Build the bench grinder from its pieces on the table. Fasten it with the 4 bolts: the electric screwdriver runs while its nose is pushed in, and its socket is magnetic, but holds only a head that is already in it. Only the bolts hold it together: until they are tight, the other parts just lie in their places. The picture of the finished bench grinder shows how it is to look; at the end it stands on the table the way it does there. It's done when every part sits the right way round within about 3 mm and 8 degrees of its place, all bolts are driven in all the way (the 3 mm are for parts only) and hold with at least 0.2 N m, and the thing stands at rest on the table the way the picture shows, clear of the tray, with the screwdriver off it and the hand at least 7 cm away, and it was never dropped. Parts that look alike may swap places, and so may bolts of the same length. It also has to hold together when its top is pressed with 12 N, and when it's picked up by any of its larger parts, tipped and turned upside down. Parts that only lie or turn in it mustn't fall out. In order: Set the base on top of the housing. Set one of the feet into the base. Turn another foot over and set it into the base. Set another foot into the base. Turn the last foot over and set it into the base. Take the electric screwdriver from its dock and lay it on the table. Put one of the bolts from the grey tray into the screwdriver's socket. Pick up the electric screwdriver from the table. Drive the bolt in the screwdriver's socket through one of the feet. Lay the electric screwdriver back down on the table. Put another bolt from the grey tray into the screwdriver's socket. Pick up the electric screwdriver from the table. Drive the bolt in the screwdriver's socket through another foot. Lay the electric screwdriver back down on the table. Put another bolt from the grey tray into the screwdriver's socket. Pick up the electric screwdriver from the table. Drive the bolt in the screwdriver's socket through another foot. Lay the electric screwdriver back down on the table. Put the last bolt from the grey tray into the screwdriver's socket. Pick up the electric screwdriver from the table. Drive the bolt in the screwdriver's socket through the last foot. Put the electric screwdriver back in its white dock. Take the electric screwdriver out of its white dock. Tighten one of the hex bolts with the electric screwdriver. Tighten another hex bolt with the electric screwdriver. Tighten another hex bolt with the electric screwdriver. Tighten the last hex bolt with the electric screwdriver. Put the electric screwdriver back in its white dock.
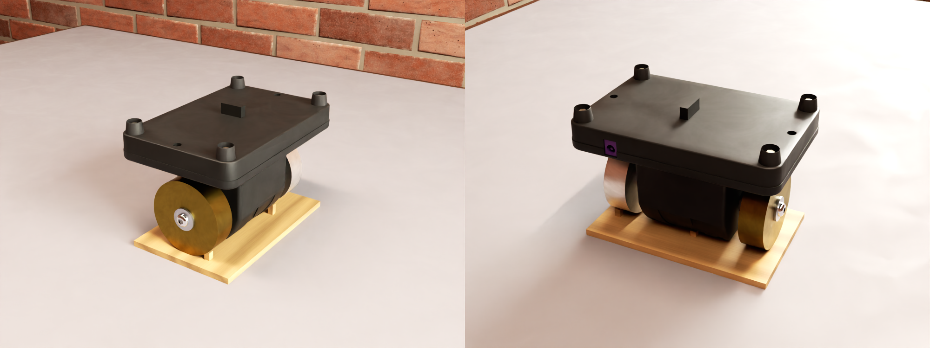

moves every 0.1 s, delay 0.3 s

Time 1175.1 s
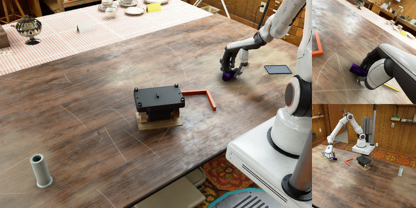C537 R588685559485598485428499569031t521537677i530591678m506589678r483588673l461591655e618552476

R501493500l500498500
R501490500t503536487i499479493
R500489499t502536487
R500492499
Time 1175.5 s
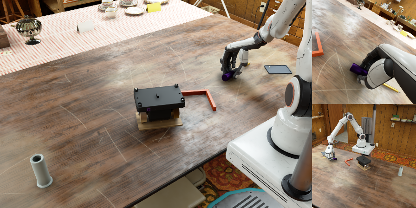C537 R588685559485598484427499569028t522540677i530590678m505589678r482586673l461587655e618551476

hold
hold
hold
hold
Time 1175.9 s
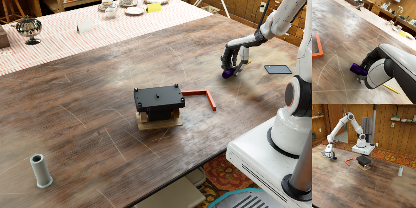C537 R588682559485598485428499569027t522540677i530590678m505589678r482586673l461586655e618551474

Rr501495498
Rt501536487
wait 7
Rt500535488
hold
hold
hold
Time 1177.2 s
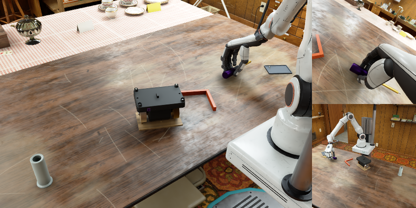C537 R588682559484598484428499569028t522540677i530590678m505589678r483586673l461586655e618551474

hold
Rm501491497
hold
hold
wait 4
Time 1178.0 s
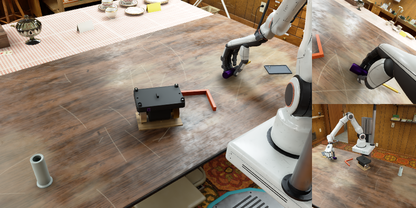C537 R588682559484598484428499569028t522540677i530590678m506589678r483586673l461586655e618551474

hold
hold
hold
hold
Rt500535488
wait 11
Rt499535488
hold
hold
Rt500535488
hold
hold
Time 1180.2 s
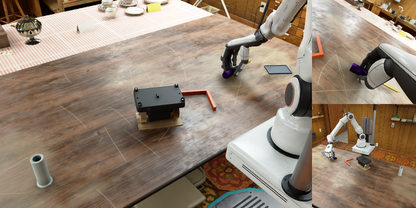C537 R588682559484598484428499569028t521540677i530589678m506589678r483587673l461586655e618551474

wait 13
Ri499479493
hold
hold
hold
hold
hold
hold
hold
hold
hold
Rr500493497
R500496499
R500491499
R499485498500500500500r501494498
R497480495499500501500
R493474489498501504500
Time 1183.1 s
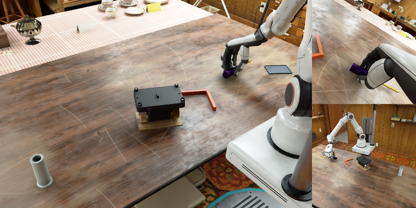C537 R588681559484598484428499569028t521540677i530589678m506589678r482586673l461586655e618550474

R488470482496501507500
R484471476494501509500
R480472472492501510500
R479474470491501511500
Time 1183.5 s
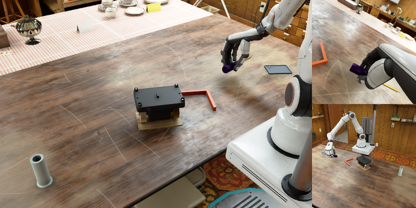C537 R586672556480596482428498570028t521540677i530589678m506589678r482587673l461586655e617548468

R477473469490500513500
R477473468490500513500
R478474468489500513500
R479475469489499513500
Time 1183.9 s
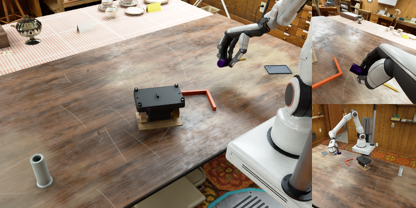C537 R574658541463588471430494571028t521540677i530589678m506589678r482587673l461586655e616543458

R478474469488499513500
R477475469488498512500
R478476469488497512500
R478476469487497513500
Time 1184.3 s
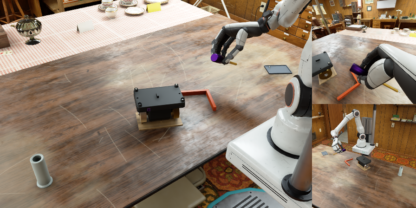C537 R564646527447574459431491572028t521540677i530589678m506589678r482587673l461586655e615542451

R477476468486497513500
R477477470486496512500
R477477470486495512500
R477477470485494511500
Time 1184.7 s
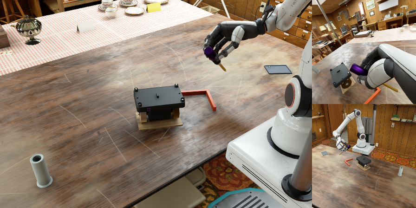C537 R553635512437555445430492571028t521540677i530589678m506589678r482587673l461586655e614541447

R477477471485493511500
R477478472485492510500
R478478473485492509500
R479479474485491509500t501535488
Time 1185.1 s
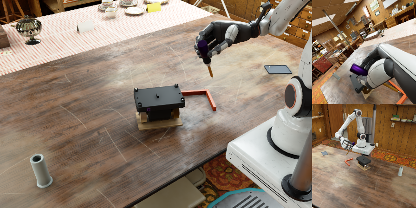C537 R544625500435535432426494567028t521540677i530589678m506589678r482587673l461586655e613541447

R478479474485490508500
R478481475486490507500r501493497
R480483477487491506500
R483488480488492505500
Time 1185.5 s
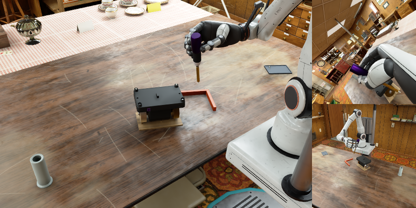C537 R534615487443510419418497557028t521540677i530589678m506589678r482587673l461586655e610541449

R487495485491493504500r500494498
R491502490494495503500
R496508496497498501500
R499509498498500500500
